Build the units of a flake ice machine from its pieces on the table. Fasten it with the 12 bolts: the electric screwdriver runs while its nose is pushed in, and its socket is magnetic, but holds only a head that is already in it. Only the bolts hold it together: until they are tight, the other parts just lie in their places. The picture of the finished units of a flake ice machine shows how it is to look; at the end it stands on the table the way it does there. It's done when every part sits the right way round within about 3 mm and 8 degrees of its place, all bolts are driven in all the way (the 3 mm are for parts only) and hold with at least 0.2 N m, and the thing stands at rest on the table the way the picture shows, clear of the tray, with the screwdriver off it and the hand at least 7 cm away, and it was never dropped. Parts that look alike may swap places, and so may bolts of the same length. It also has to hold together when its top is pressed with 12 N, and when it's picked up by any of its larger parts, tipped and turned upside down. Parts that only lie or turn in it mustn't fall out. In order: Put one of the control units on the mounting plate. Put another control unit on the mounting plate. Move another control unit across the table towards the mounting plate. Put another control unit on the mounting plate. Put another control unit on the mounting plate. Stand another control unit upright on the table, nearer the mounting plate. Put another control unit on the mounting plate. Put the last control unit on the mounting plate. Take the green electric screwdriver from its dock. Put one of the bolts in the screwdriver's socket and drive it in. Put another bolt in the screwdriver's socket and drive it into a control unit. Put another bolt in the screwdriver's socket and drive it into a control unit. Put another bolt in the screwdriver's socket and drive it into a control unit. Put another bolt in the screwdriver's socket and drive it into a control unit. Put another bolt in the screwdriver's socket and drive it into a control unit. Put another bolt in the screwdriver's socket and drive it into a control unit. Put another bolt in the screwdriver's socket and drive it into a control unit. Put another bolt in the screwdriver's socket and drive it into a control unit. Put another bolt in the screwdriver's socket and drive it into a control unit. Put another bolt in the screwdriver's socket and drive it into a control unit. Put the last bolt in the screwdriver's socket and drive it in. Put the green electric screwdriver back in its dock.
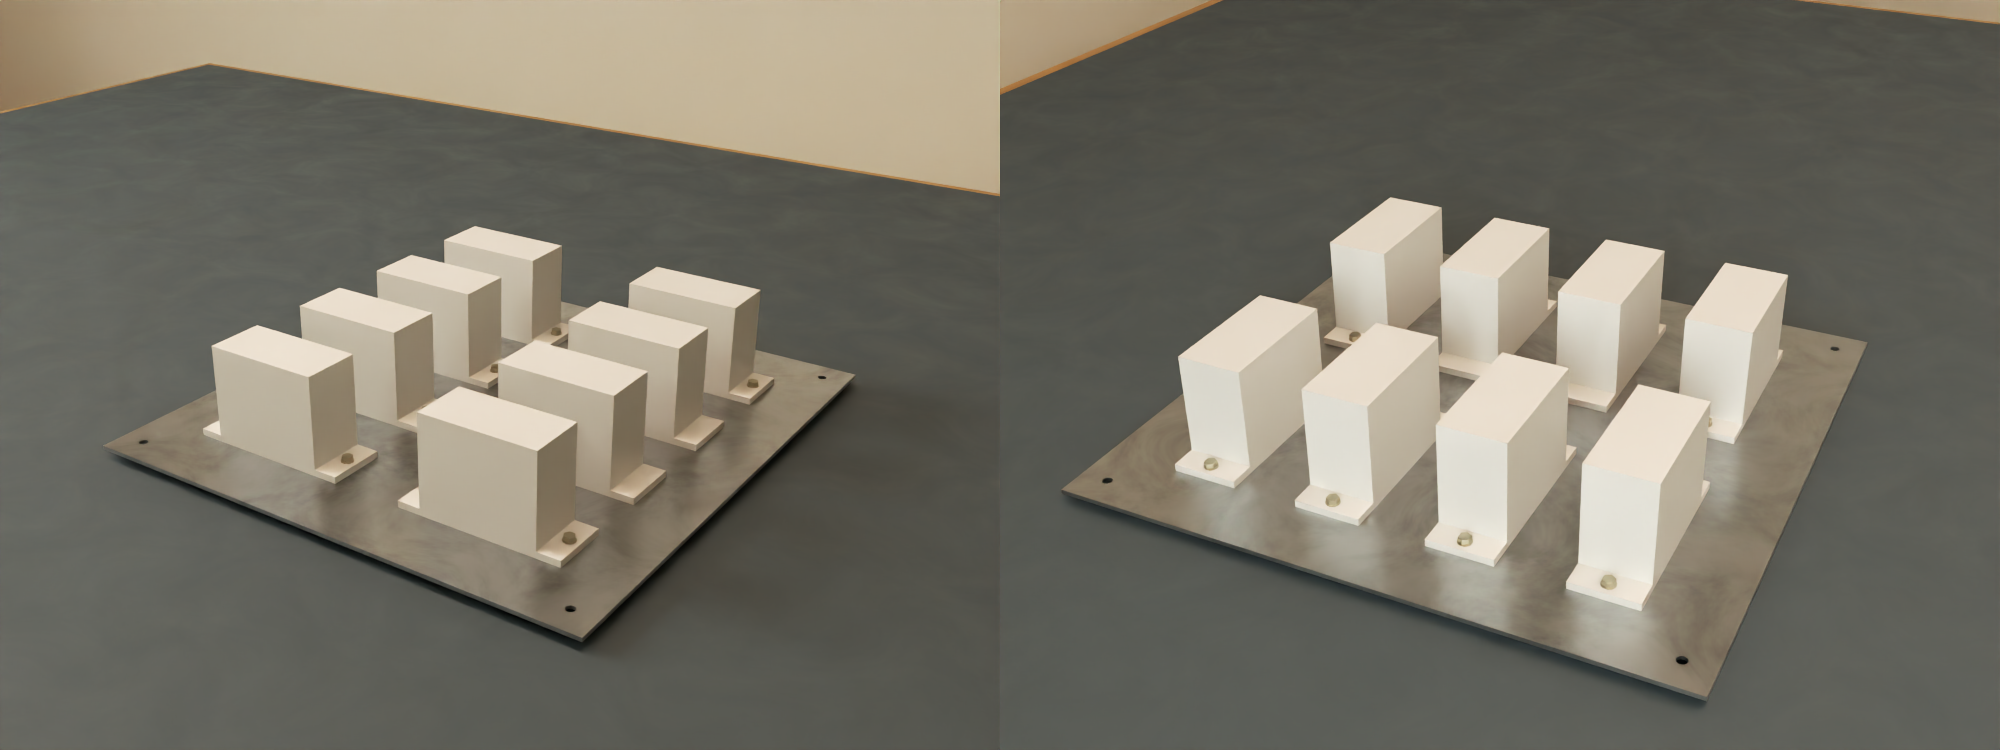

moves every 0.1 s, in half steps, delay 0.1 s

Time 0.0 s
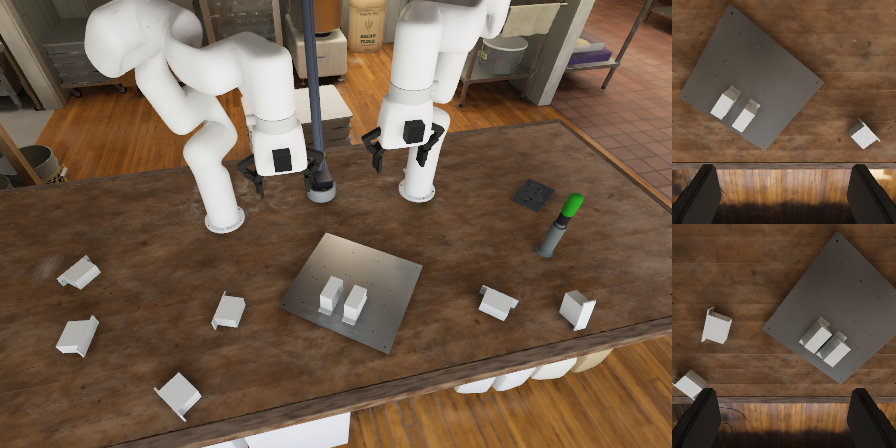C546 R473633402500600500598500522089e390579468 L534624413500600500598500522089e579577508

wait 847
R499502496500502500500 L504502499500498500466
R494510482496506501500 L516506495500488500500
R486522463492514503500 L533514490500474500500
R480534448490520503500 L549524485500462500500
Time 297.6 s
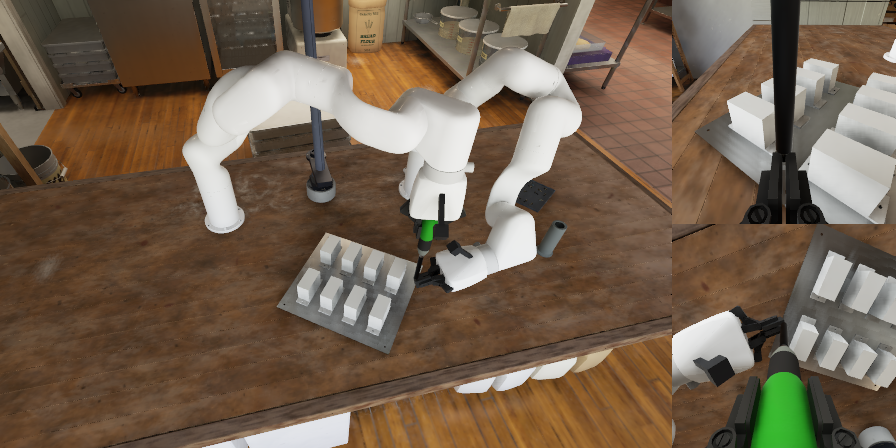C546 R551651390500600500400500508035e457599440 L554698391405524479478500598002e614599469

R501502502500462500500
R501502502500462500500
R501502502498460501500
R500502500500462500500
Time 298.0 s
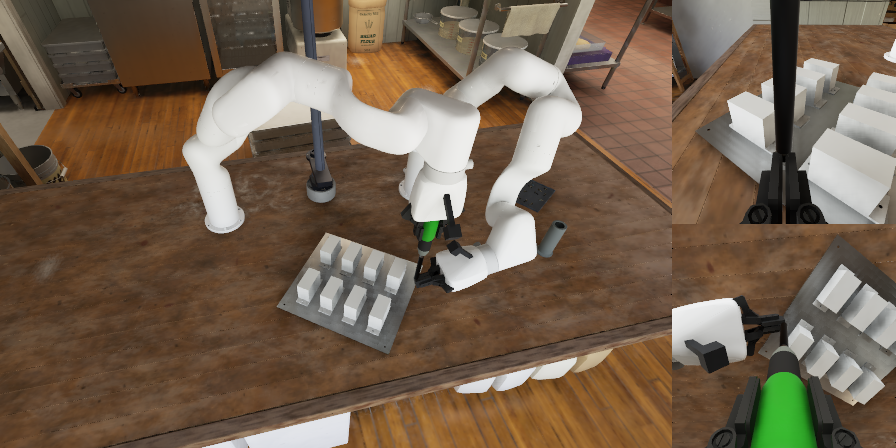C546 R551651390500600500402500482035e457599439 L554698391405524479478500598002e614599469

R499500498500462500500
R499500498500462500500
R500502500500462500500
R500502500500462500500
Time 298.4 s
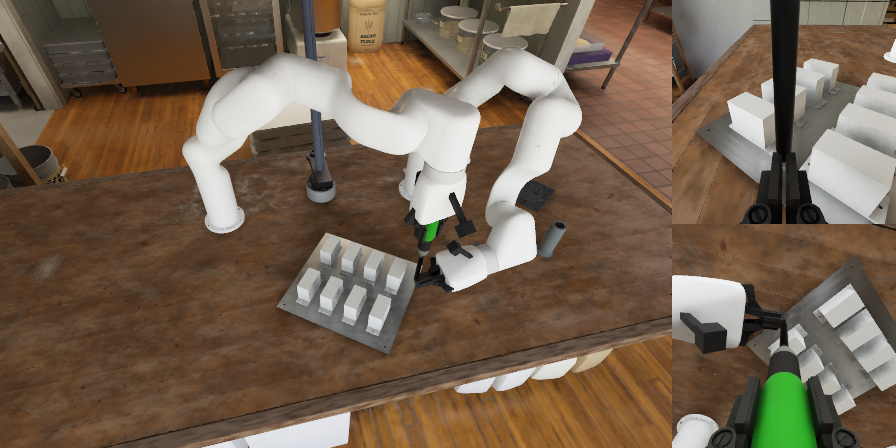C546 R551651390500600500411500454035e456599438 L554698391405524479478500598002e614599469

R500502500500462500500
R500502500500462500500
R500502500500462500500
R500502500500460500500
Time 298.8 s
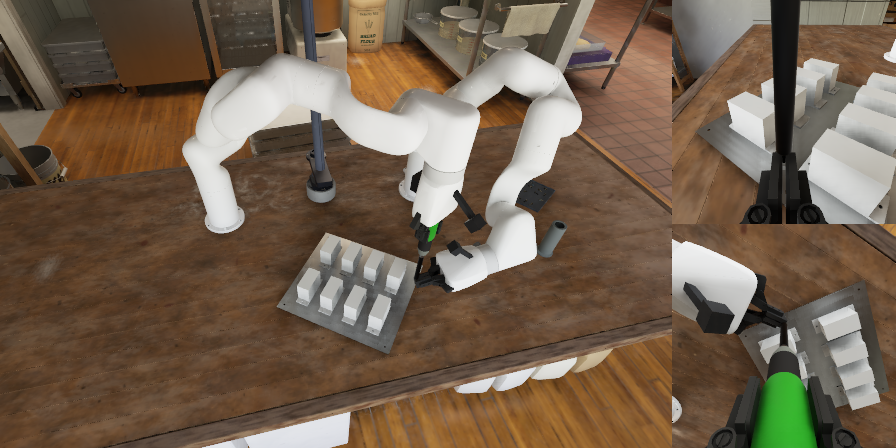C546 R551651390500600500428500431035e456599438 L554698391405524479478500598002e614599469

R500502500500462500500
R500500500500466500500
R500502500500480500500
hold
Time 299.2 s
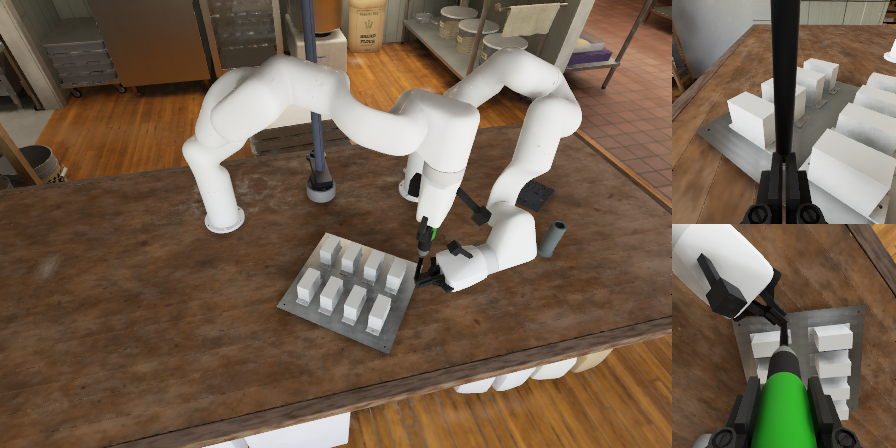C546 R551651390500600500450500413035e456599437 L554698391405524479478500598002e614599469

R500502500500504500500
R500502500500510500500
hold
hold
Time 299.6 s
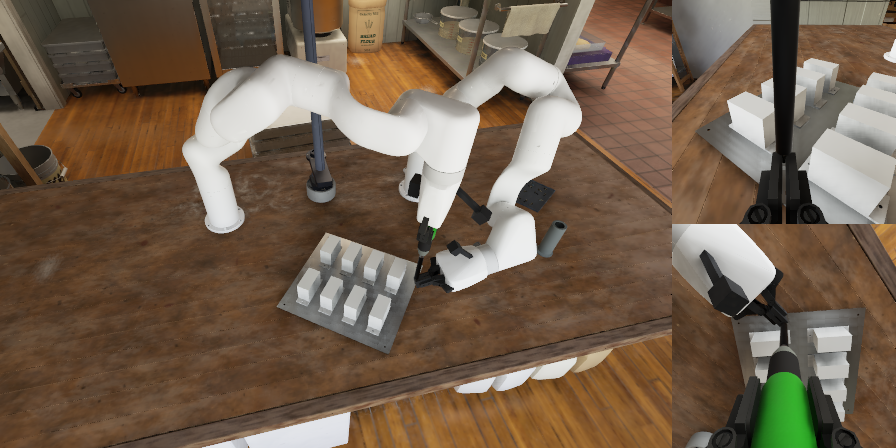C546 R551651390500600500450500413035e455599437 L554698391405524479478499598002e614599469

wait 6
R500496500
R498492501
R498492501
L503500500500500500500
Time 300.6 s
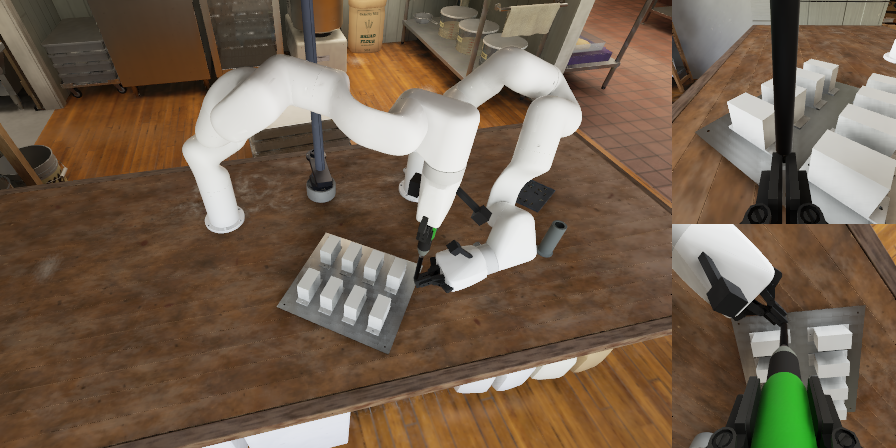C546 R551651390500600500449500414035e455599437 L554698391405524479478500598002e614599469

hold
R502498499
R502500499
R500502497
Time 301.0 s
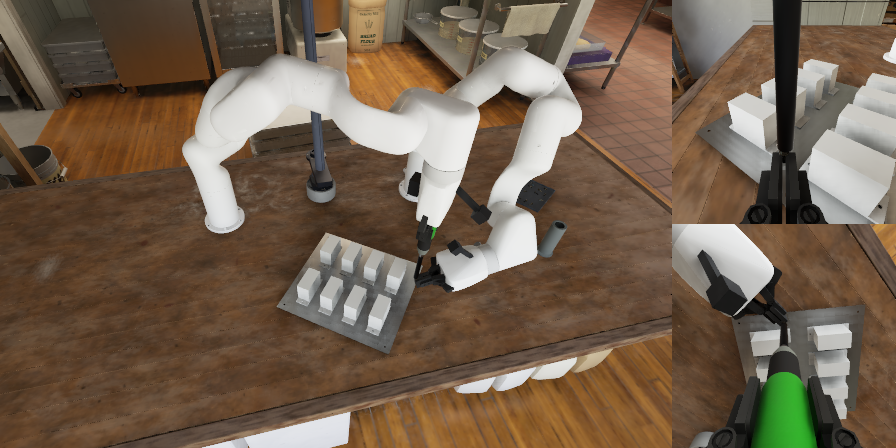C546 R551651390500600500449500414035e455599437 L554698391405524479478500598002e614599470

R503500500
R502500503
R499500506
R495500504
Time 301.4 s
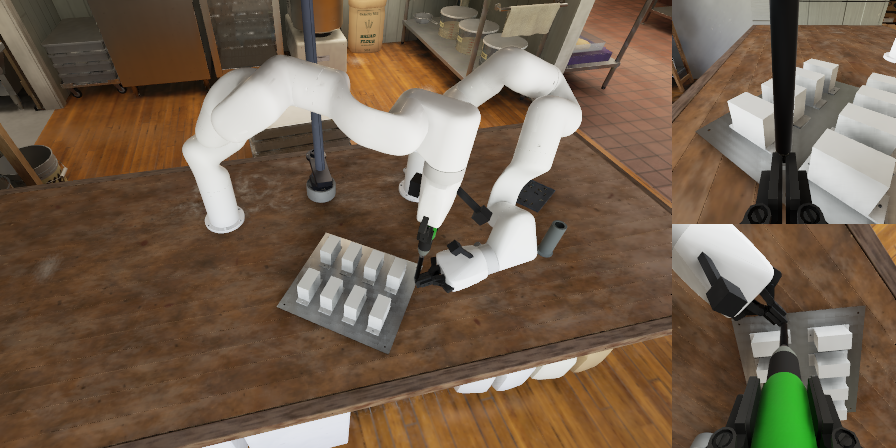C546 R551651390500600500449500414035e456599437 L554698391405524479478500598002e614599470

R494500499
R496502495501502502500
R499502496501514502500
R502502499500530503500 L500500500
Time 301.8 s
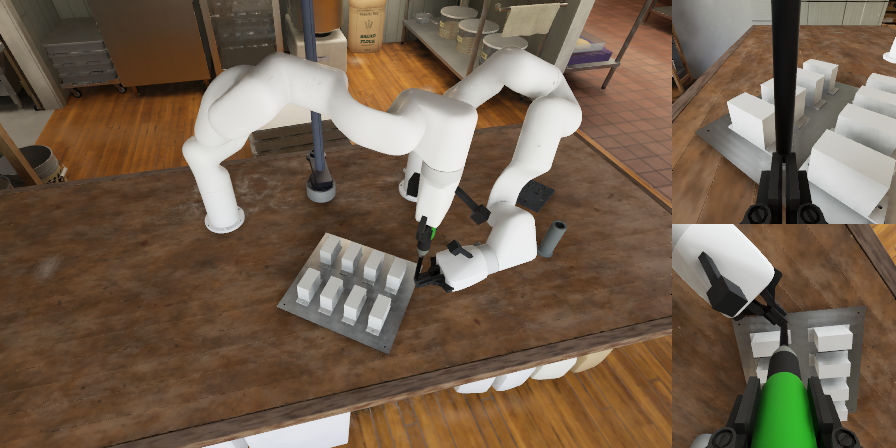C546 R550651390501600500449500414035e455598437 L554698391405524479479500598002e614599470

R501502502500538503500
R501502502500538503500
R499502498500538500500
R499502498500538500500
